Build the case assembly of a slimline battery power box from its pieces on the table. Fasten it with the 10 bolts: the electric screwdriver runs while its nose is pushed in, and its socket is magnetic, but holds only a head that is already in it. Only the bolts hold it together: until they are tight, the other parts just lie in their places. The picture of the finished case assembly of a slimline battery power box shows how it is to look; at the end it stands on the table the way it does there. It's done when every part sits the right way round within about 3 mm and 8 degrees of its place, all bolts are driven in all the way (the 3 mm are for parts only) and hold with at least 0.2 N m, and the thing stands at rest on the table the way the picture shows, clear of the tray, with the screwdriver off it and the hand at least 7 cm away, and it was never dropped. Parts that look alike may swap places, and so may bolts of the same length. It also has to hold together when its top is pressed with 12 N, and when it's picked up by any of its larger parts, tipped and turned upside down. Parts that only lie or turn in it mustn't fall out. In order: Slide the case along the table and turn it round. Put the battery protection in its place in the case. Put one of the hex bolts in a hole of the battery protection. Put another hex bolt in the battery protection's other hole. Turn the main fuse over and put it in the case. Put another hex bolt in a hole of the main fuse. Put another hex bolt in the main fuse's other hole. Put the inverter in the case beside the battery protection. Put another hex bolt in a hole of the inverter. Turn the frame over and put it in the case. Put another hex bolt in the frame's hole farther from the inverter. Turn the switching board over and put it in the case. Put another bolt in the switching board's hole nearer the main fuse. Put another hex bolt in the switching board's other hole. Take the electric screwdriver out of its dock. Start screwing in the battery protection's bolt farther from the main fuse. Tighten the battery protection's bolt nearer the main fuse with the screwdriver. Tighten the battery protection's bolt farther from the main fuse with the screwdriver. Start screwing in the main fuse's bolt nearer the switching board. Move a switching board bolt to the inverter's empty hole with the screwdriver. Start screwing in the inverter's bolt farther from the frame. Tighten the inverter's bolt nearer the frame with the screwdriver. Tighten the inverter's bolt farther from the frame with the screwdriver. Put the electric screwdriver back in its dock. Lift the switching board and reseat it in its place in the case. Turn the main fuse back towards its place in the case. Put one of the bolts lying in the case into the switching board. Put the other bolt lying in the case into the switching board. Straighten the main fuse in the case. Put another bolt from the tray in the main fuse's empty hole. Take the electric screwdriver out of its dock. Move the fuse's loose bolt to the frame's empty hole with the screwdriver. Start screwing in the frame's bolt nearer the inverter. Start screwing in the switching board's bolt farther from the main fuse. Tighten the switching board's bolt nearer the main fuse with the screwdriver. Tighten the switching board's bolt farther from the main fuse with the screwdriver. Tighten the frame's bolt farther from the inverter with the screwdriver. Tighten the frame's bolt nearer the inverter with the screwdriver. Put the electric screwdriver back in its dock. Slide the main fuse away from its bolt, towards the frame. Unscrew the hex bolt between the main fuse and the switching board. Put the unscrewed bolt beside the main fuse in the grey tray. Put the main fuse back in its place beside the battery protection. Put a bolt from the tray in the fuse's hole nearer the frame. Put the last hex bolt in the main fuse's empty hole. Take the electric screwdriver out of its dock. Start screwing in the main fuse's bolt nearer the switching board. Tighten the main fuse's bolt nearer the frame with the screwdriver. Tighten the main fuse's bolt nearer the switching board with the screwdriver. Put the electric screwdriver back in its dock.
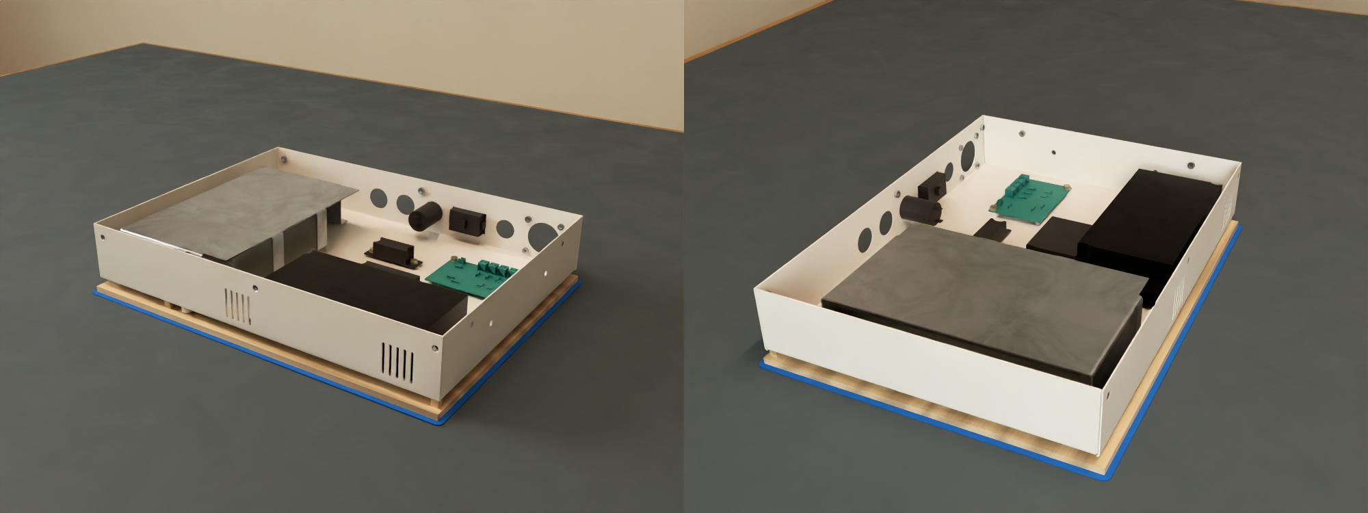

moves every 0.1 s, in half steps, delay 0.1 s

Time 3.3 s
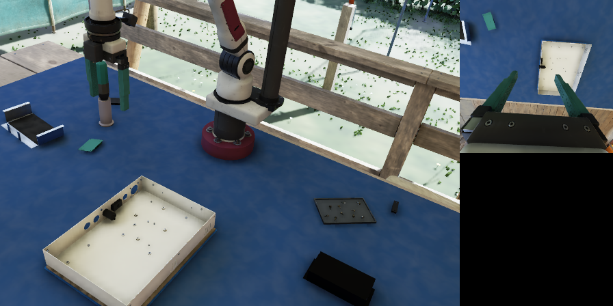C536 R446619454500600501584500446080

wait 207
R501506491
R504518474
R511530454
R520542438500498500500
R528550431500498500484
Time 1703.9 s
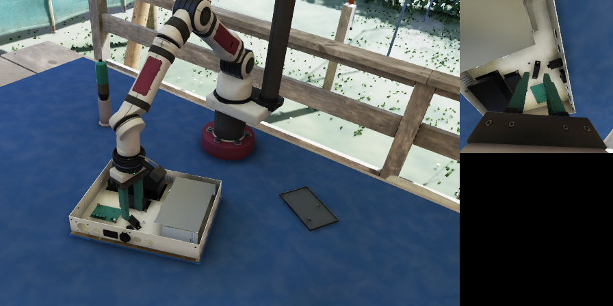C536 R460683433500600499441499419030

hold
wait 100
R500502500500502500493
R500504500500506500500
R500506500502510501500
R500508500502510501500
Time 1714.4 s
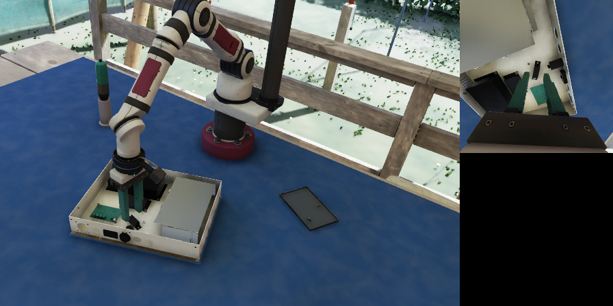C536 R460684433500600499439499421024

R500510500500510500500
R500510500500510500500
R500510500
R500506500500502500500
hold
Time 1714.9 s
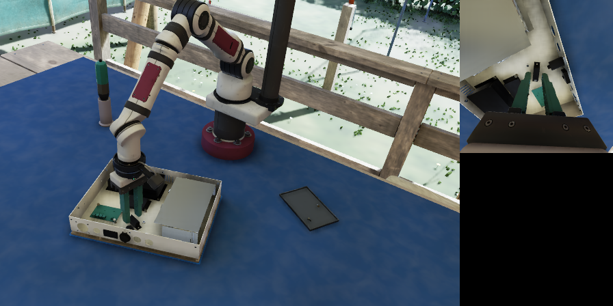C536 R460687433499600499433499426023

hold
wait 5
R500502500
R500504500
R499506502
R499506502
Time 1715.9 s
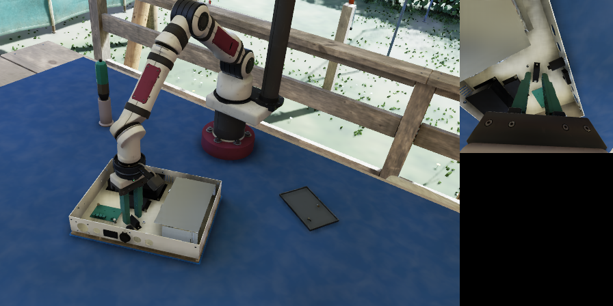C536 R460687433499600499433499426023

R500506500
R500506500
R500506500
R500504500
R500504500
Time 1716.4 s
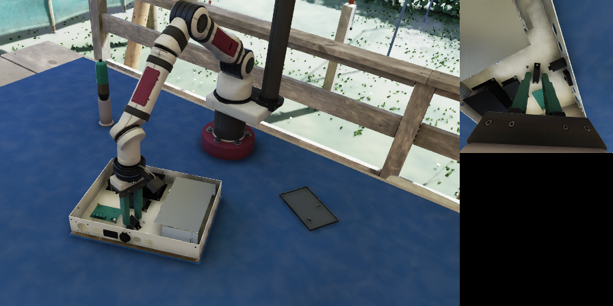C536 R460689434500600499433499426023

R500504500
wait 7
R500500500500500500497
hold
hold
R500500500500500500497
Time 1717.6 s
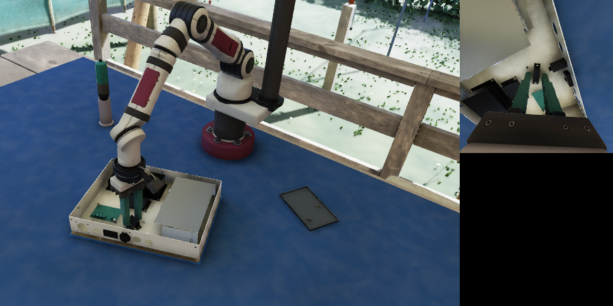C536 R460690434500600499433499426021

hold
R500500500500500500497
hold
R500500500500500500497
hold
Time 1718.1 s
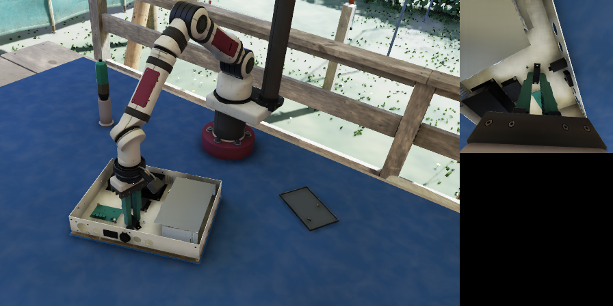C536 R460690434500600499433499426015

R500500500500500500497
hold
hold
hold
hold
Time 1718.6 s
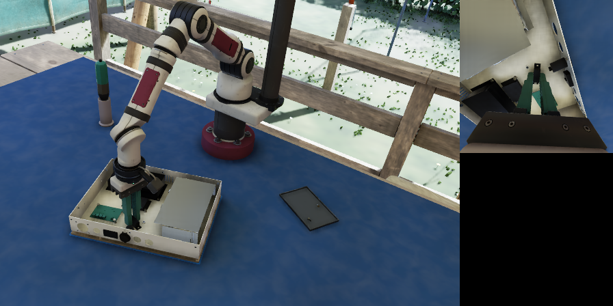C536 R460690434500600499433499426012

hold
hold
hold
hold
hold
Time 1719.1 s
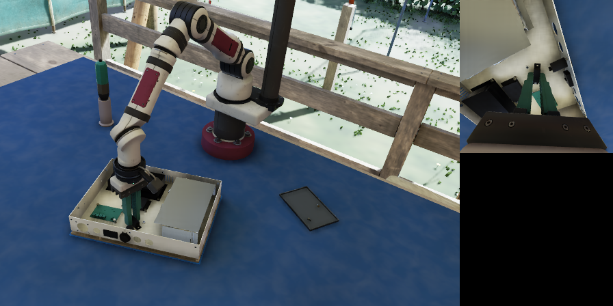C536 R460690434500600499433499426012

hold
hold
R500500500498500499500
R500498500497500498500
R500498500496500495500
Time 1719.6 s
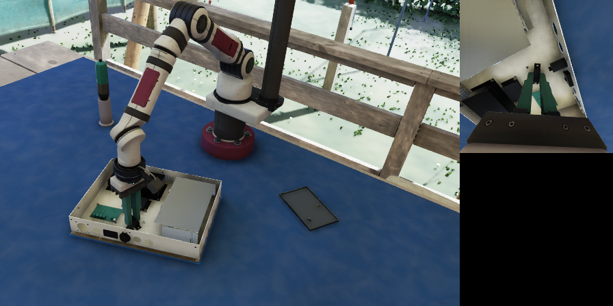C536 R460690434500600499433499426012

R500498500495500494500
R500498500496500495500
R500498500495500496500
R500498500497498498500
R502498501498492499500
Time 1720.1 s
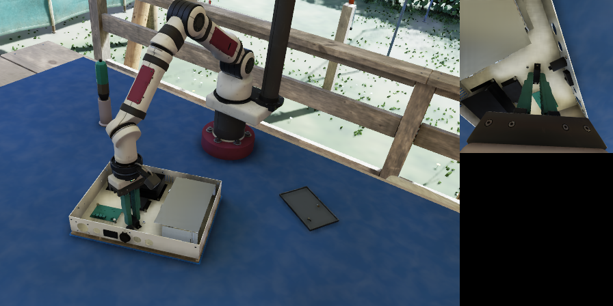C536 R460689434504600495433499426012

R502498501500490500500
R502498501500490500500
R502498501501490498500
R502498501501492498500
R502498501500492500500
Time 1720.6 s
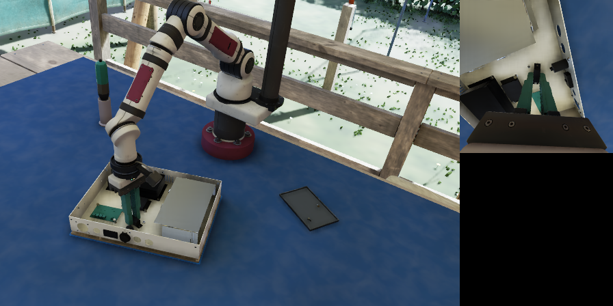C536 R460689434506600495439499421012

R502498501500490500500
R502498501500490500500
R502498501500490500500
R502498501500492500500
R502498501500492500500
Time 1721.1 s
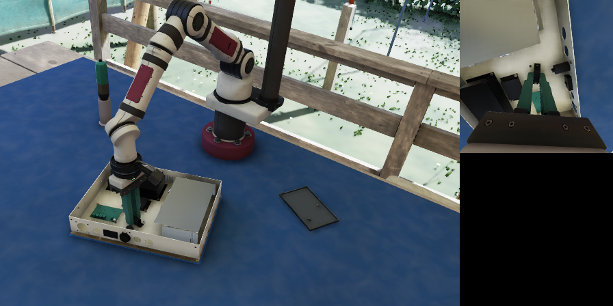C536 R460689434506600495446499416012

R502498501500490500500
R502498501500490500500
R502498501500490500500
R500498503501490498500
R502498501501490498500
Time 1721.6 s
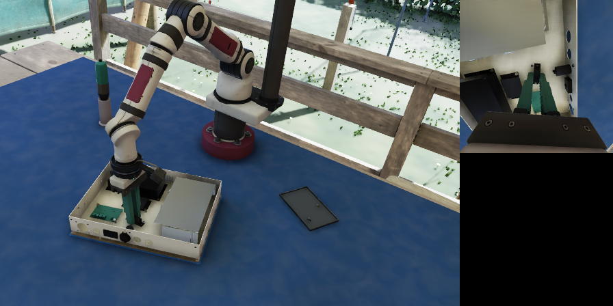C536 R460689435506600496454499411012

R500498500500492500500
R500498500500492500500
R502498501500490500500
R502498501500490500500
R500498500500490500500
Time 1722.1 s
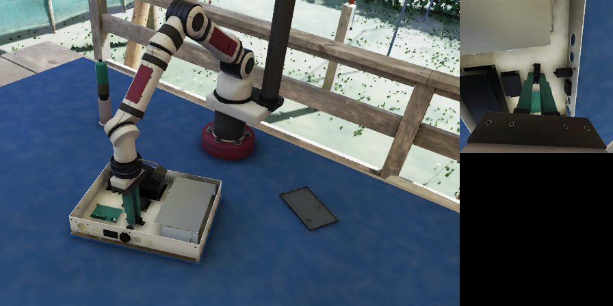C536 R461689435507600497462500407012

R500498500500490500500
R502498501500490500500
R502498501500492500500
R500498500500492500500
R500498500500492500500
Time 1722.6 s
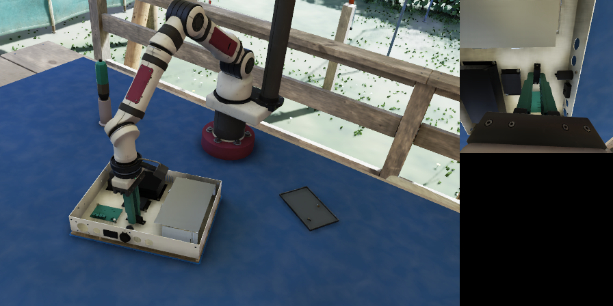C536 R461689435507600497470500404012

R500498500500492500500
R500498500500492500500
R500498500498492499500
R500498500498494499500
R500498500500494500500
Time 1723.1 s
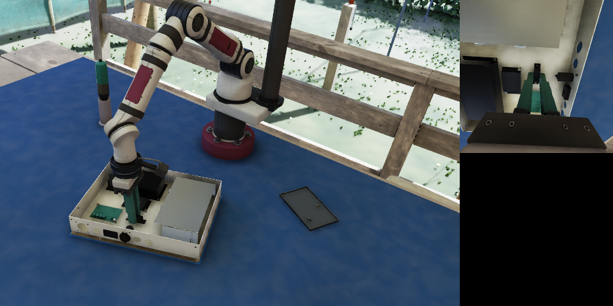C536 R461689436508600498478500403012

hold
hold
hold
hold
hold
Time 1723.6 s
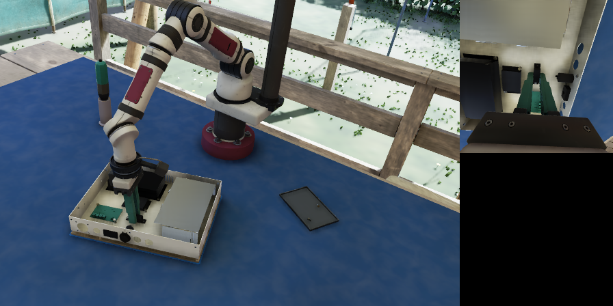C536 R461689436508600498480500402012

hold
hold
hold
hold
hold
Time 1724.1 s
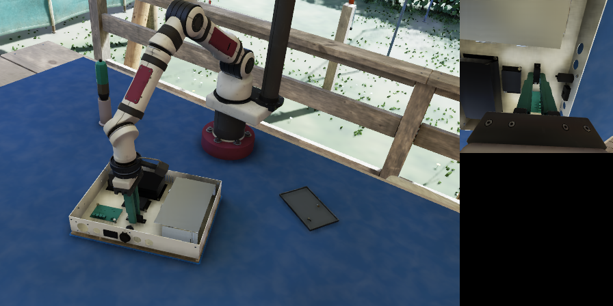C536 R461689436508600498480500402012

hold
hold
hold
hold
hold
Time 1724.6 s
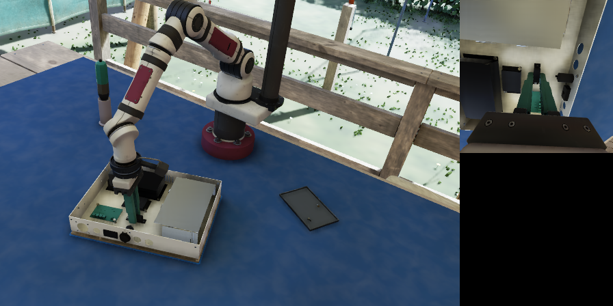C536 R461689436508600498480500402012

hold
hold
hold
hold
hold
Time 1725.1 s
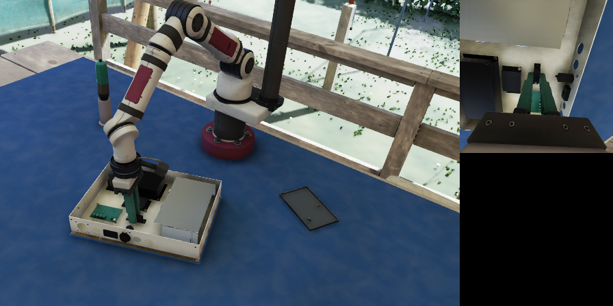C536 R461689436508600498480500402012

hold
hold
hold
hold
hold
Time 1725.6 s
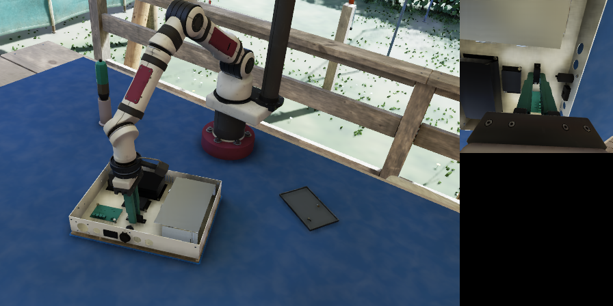C536 R461689436508600498480500402012

hold
hold
hold
hold
hold
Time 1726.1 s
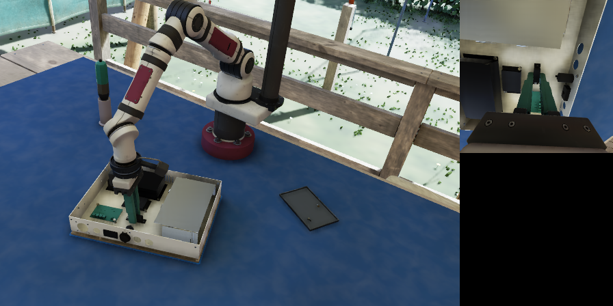C536 R461689436508600498480500402012

hold
hold
hold
R500498500499500504500
R500500500501500506500
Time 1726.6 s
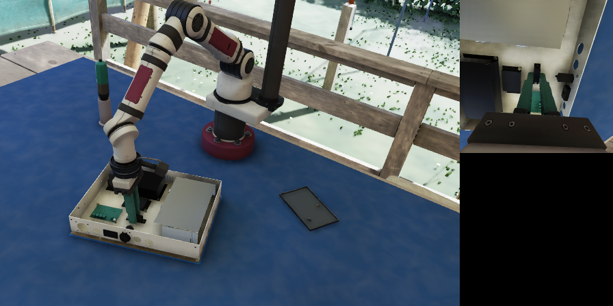C536 R461689436508600498480500402012

R501500498501500506500
R501500498501500506500
R500500500501500506500
R500500500500500500500
hold
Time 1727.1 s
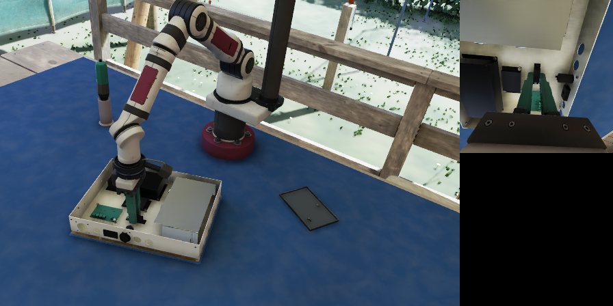C536 R461689436502600499480500402012

hold
hold
hold
hold
hold
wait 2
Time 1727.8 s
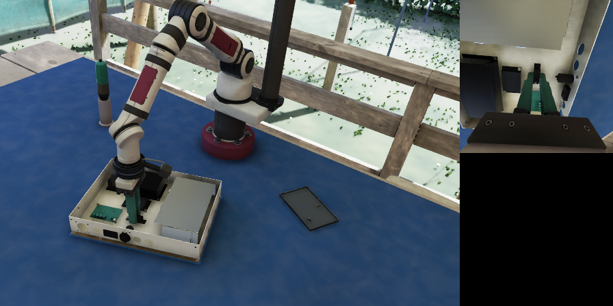C536 R461689436503600499480500402012

R500500500499500502512
hold
hold
hold
hold
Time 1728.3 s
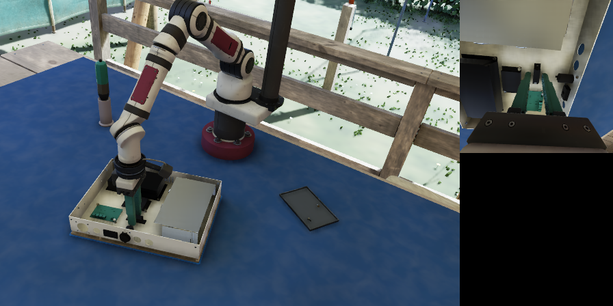C536 R461689436503600499480499402024

hold
hold
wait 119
R500490500
R501474498
R509464494
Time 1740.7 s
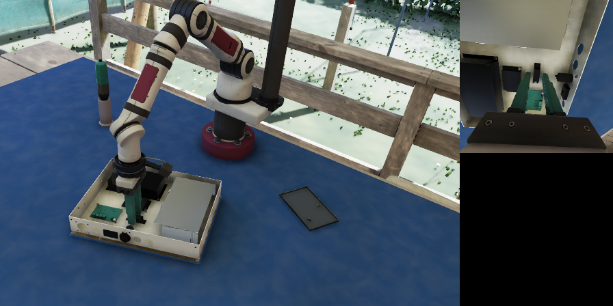C536 R461688436503600499480499402024

R521460488502502501500
R542452479502506501500
R564444473501508498500
R578448470501510498500
R587460472503512500500
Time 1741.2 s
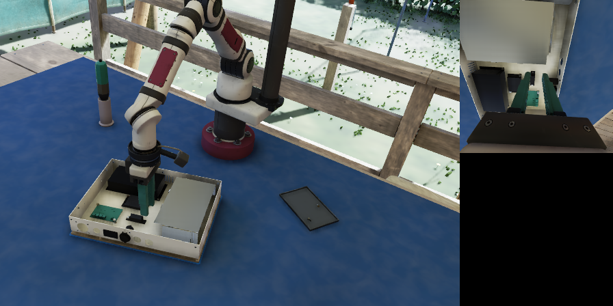C536 R472675431502600499475500403024

R593476474502512501500
R601494477500512500500
R605506482501514498500
R604514486501514498500
R601518490500512497500
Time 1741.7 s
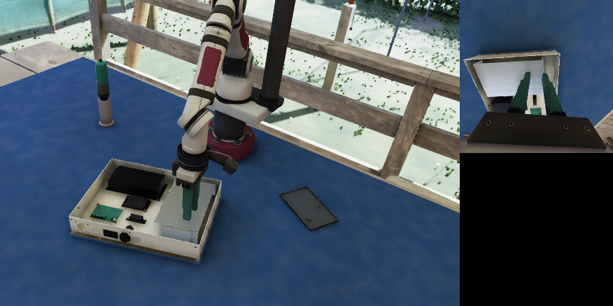C536 R498672424500600500464500407024

R604520494500512497500
R603520501501514498500
R603520508500514500500
R603520515498514499500
R602518520500512497500
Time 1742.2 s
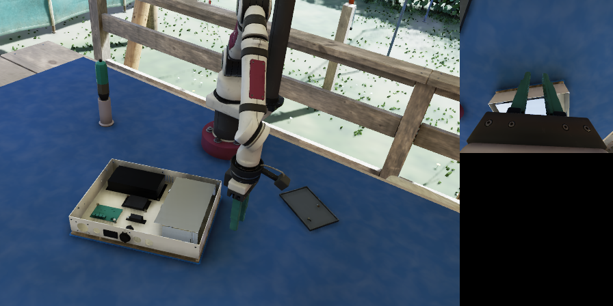C536 R525677424499600500453499412024

R602518527500512497500
R600520533501514498500
R596520538501514498500
R595520542500514497500
R592518547500514497500
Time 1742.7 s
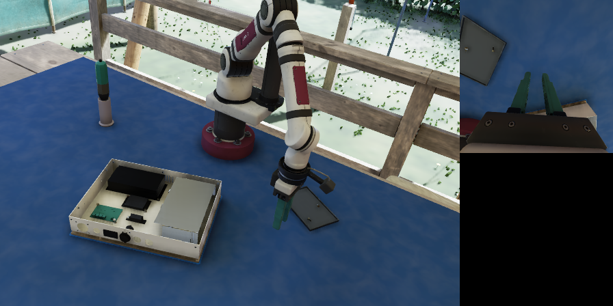C536 R551681433499600500443499418024

R588516552501514498500
R580516550501512498500
R565516547500510497500
R544518535500508497500
R526520519501504498500
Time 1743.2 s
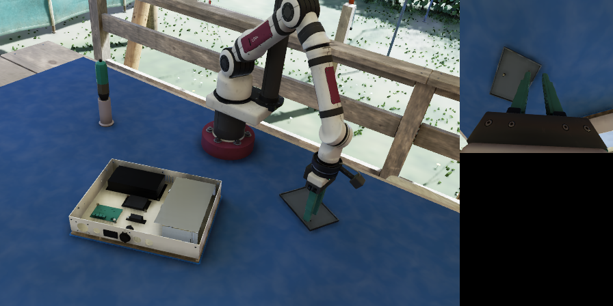C536 R572686445499600499434498425024

R513516509
R505508504
hold
hold
hold
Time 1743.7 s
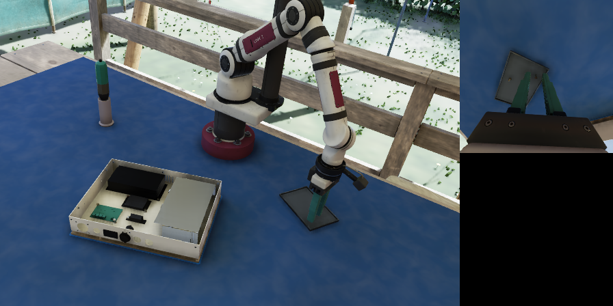C536 R574688447499600499433499426024

hold
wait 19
R500500500500502500488
R500504500
R500508500
R500510500
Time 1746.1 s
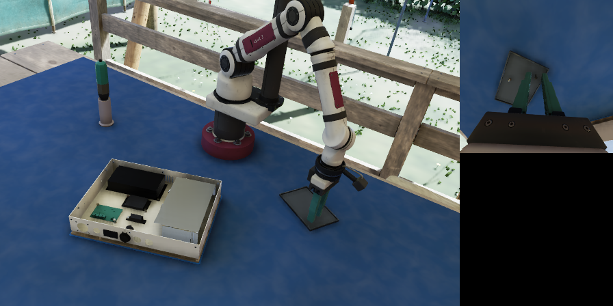C536 R574689447499600500432499426015

R500510500498500499500
R500508500
R499508502
R499508502
R498510499
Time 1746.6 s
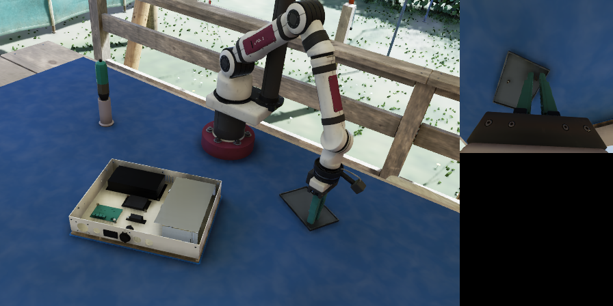C536 R574692447500600499433499426012

R498508499
R500506500
R502506501
R502506501
R500504500
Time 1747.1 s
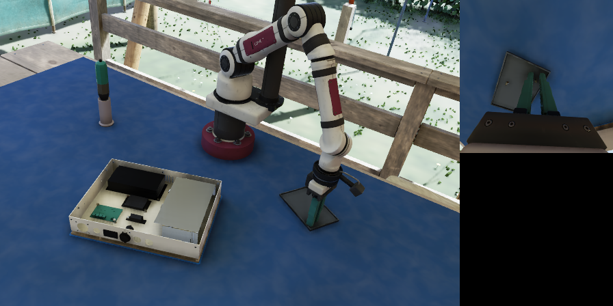C536 R574693447500600499432499426012

R500500500
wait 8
R500500500500500500497
hold
hold
R500500500500500500497
hold
R500500500500500500497
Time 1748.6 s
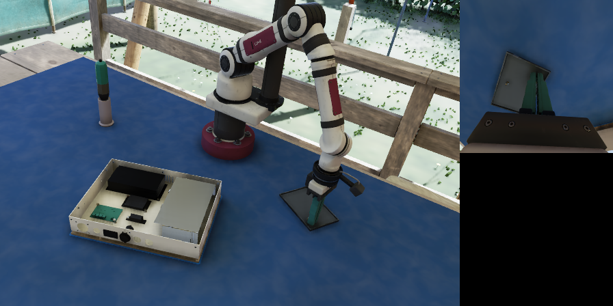C536 R574693447500600499432499426002

hold
hold
R500500500500500500506
hold
hold
hold
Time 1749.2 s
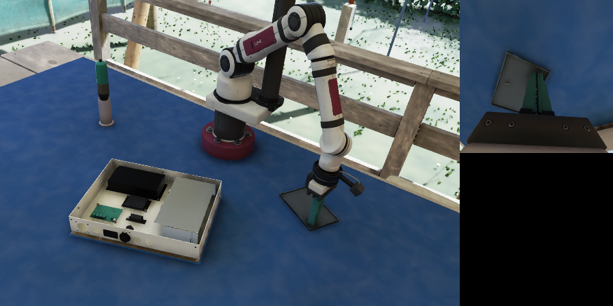C536 R574693447500600499432499426002

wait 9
R500498500
R500490500500492500500
R499482502500482500500
R499486502500470500500
R500494503500462500500
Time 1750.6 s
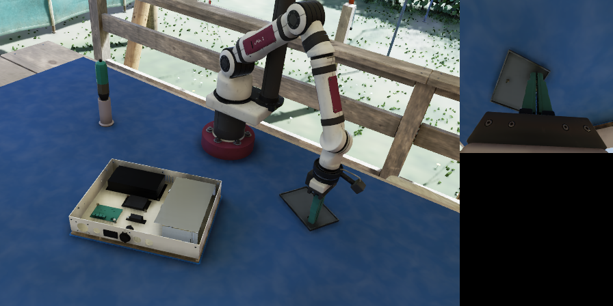C536 R574691447500600499437499422002

R502500504502458501500
R502502504502458501500
R500502503500458500500
R500500503500458500500
R500500503500458500500
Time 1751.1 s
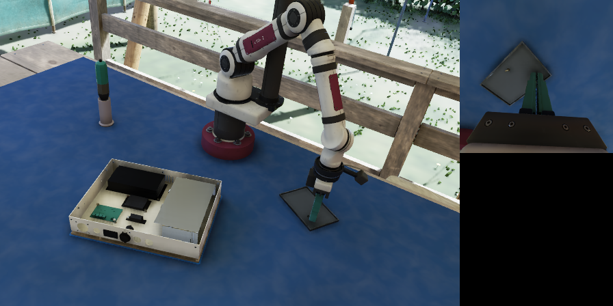C536 R574691448500600499471499404002

R499500504500460500500
R499500504500460500500
R502500504500458500500
R502500504500460500500
R500502503500464500500
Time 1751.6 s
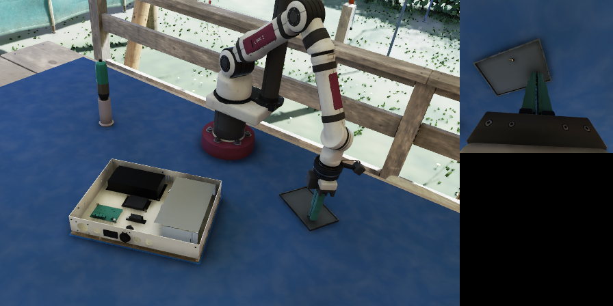C536 R574691449500600499510499401002

R500510503501474498500
R499516502501486498500
R500512500
R501504498499500502515
R500500500499500502508
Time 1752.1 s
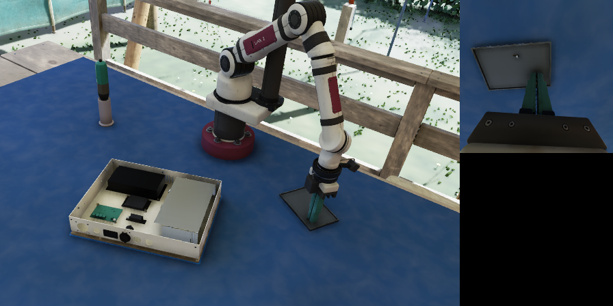C536 R574693450501600500530500405002

R500500500500500500500
R500500500
R500500500500500500497
hold
hold
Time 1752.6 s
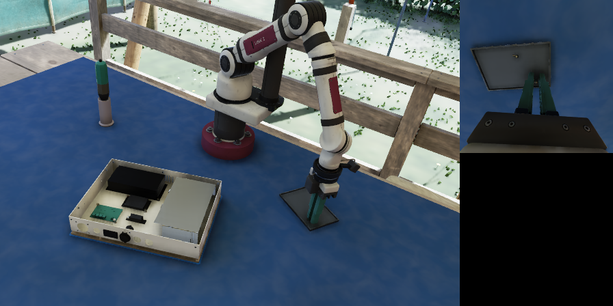C536 R575693449500600499530499405010

R500500500500500500497
hold
hold
hold
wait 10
R500496500
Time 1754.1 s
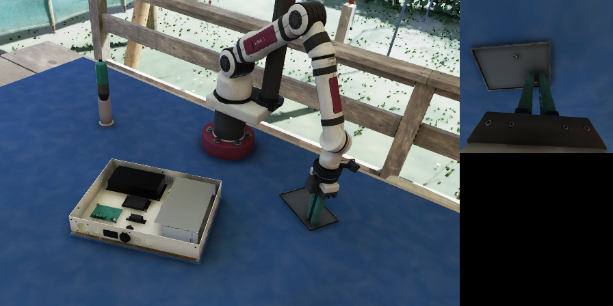C536 R575693449500600499530499405010

R500480500
R497468500503500500500
R487468508510500500500
R475476517520500497505
R465488531533498489500
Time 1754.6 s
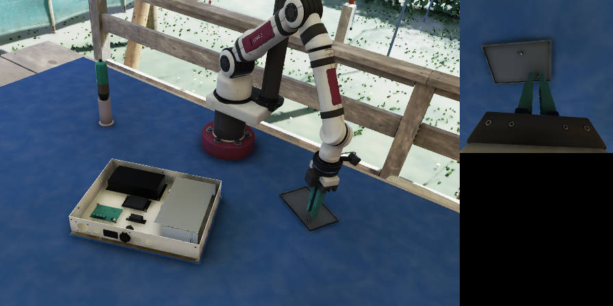C536 R573687451501600504530504405010

R462498542542498479507
R475502541544500467500
R490500535539502457507
R503492520529504450500
R510484503518508444500
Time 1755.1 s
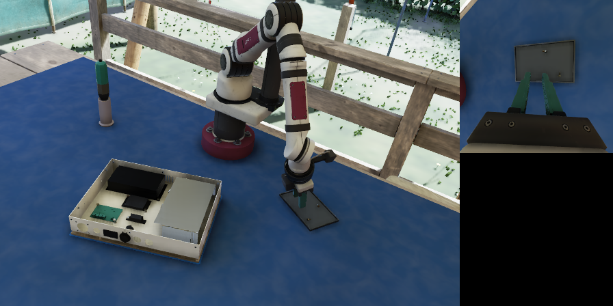C536 R566686460528588538535527410024

R515478483508510441500
R515474469500514443500
R509478457492516447500
R502490452487518453500
R501510461487514466500
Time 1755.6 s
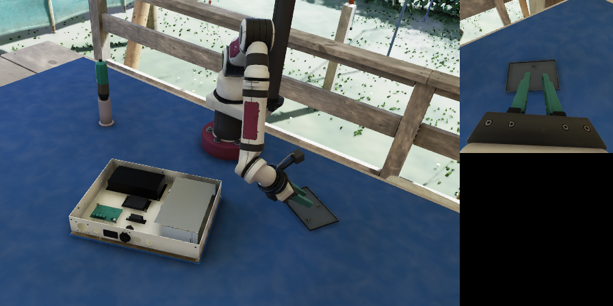C536 R569680453572561534535510407024

R502528474490510480500
R501530488494506491500
R500526497
hold
R500504500
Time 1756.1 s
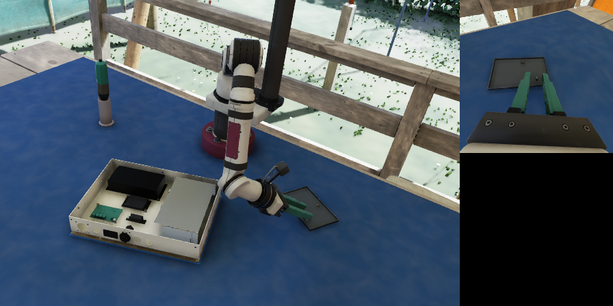C536 R570686449581552525530500405024

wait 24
R500500500500500500490
R503504500
R506506499500498500500
R506508499
R504508501
